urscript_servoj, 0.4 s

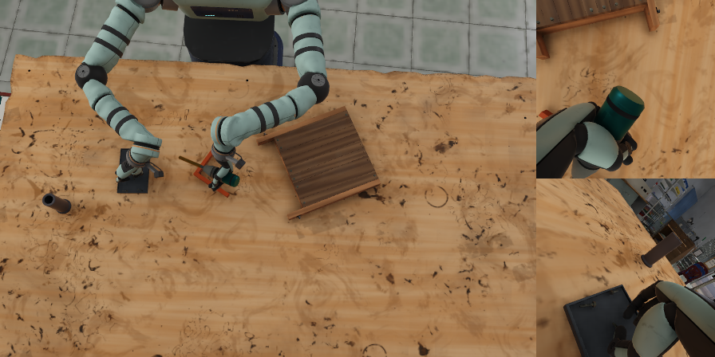R joints 89 52 -58 83 97 -137 159, 676 -265 10, 0 0 -100, 41 -91 0, 5, tips 15 27 90, 15 53 91, 6 37 60. L joints 108 38 -59 74 -138 96 -6, 730 12 150, 78 -48 -41, 29 -31 91, 0, tips 11 -43 99, 16 -41 102, 4 -30 97. Torso joints 82. Base. Camera 1034 174 1466, -25 -1 -97, -5 100 1
servoj([1.5527, 0.9027, -1.0084, 1.4415, 1.6868, -2.3947, 2.7749]) # right
rq_move(238) # right
set_thumb([0.015, 0.027, 0.090]) # right
set_index([0.015, 0.053, 0.091]) # right
set_middle([0.006, 0.037, 0.060]) # right
servoj([1.8931, 0.6632, -1.0365, 1.2933, -2.4037, 1.6717, -0.1050]) # left
rq_move(255) # left
set_thumb([0.011, -0.043, 0.099]) # left
set_index([0.016, -0.041, 0.102]) # left
set_middle([0.004, -0.030, 0.097]) # left
set_torso([0.082])
set_base([0.000, 0.000, 0.0000])

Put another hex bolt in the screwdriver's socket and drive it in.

servoj([1.5194, 0.9528, -0.9380, 1.5277, 1.5890, -2.2907, 2.5212]) # right
rq_move(236) # right
set_thumb([0.015, 0.025, 0.090]) # right
set_middle([0.006, 0.037, 0.062]) # right
servoj([1.8953, 0.6626, -1.0372, 1.2908, -2.4012, 1.6755, -0.1077]) # left
set_thumb([0.020, -0.063, 0.086]) # left
set_index([0.017, -0.031, 0.097]) # left
set_middle([0.004, -0.030, 0.098]) # left
